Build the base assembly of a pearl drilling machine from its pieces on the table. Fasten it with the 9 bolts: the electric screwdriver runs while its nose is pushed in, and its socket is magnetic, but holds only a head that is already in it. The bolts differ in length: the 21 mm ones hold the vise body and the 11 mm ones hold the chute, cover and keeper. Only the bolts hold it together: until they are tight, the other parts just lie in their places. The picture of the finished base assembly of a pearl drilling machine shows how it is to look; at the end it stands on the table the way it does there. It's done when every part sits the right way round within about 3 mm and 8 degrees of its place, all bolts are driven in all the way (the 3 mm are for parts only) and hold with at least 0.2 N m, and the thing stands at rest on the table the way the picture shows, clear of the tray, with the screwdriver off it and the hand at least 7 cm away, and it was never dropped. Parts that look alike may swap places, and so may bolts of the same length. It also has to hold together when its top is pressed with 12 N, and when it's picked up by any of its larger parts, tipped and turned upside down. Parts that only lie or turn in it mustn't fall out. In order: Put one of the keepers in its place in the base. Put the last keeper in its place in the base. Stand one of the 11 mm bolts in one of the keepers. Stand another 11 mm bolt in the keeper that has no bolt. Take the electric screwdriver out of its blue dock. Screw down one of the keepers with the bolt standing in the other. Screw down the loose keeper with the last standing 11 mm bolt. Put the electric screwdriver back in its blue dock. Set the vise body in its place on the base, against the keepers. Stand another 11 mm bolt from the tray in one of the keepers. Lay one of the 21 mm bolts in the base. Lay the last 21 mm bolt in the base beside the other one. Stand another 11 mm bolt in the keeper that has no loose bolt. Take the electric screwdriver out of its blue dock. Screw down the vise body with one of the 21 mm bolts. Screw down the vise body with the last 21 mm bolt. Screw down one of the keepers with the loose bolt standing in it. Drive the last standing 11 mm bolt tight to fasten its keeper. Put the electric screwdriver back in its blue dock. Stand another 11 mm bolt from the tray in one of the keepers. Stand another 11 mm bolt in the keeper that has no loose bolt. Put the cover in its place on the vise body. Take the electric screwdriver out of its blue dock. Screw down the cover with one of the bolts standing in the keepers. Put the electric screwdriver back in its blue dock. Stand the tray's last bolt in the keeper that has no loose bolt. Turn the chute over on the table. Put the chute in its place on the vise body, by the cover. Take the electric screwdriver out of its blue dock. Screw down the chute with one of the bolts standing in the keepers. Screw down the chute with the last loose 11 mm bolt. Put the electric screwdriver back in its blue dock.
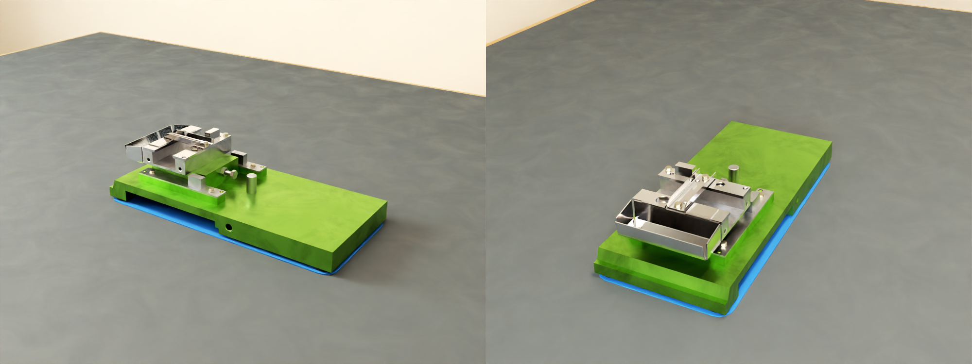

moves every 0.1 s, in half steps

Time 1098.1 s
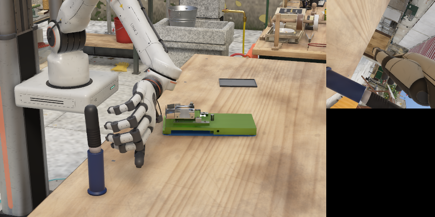C519 R465626545414525456546501411000t592636614i533614649m507619657r481611650l455598629e456544673

R451508484
R448508489
R448510495
R454508502
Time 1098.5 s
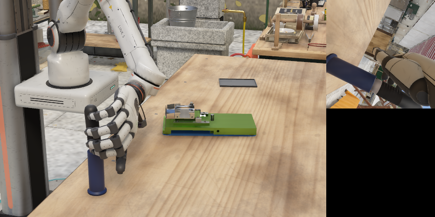C519 R453629543414525455546501411000t592636614i533614649m507619657r481611650l455598629e451543671

R460504512
R471498516
R481498518
R491498516
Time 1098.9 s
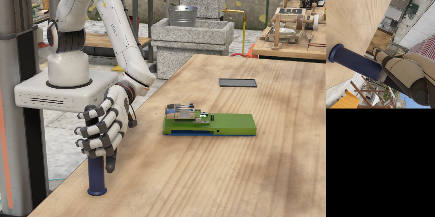C519 R448629545414525455547501412000t592636614i533614649m507619657r481611650l455598629e448540673

R496498509
hold
hold
R499498502
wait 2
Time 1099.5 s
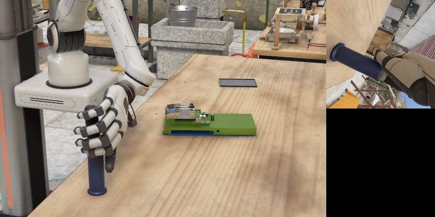C519 R448629546414525455546501411000t592636614i533614649m507619657r481611650l455598629e448540673

hold
Ri499489495m500488495r501489494l502491495
Ri499482490m500479489r501481489l502485491
Ri499482489m500480489r501481489l502485490
Ri500485488m500483487r501484487l502487489
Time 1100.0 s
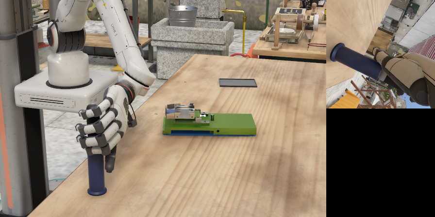C519 R448629546414525455546501411000t592636614i532597640m507600647r482593640l457583620e448540673

Ri500501501m500485485r501486486l501490488
Rm500487485r500488485l500501502
Rm500490484r500491485
R500496504498498499500m501491484r500492484
